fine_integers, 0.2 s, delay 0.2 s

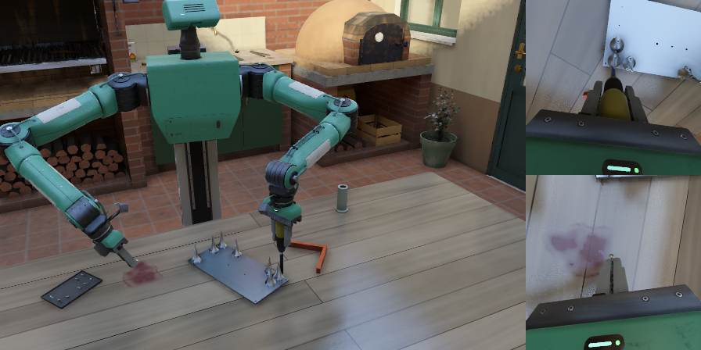R 575 -270 840, 7 51 -86, 82 46 34, 2. L 665 165 902, 0 -1 -100, -85 -53 0, 34. Base. Camera 1768 -149 1637, -88 21 -42, 24 97 -2
57507,-27021,84032,-13554,-25126,-7408,185,66454,16528,90220,27420,-15222,113,3407,0,0,0

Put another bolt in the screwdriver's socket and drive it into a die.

58669,-22031,85182,-18059,-19315,-8148,0,66487,16556,89741,27394,-15216,159,40,4,0,2
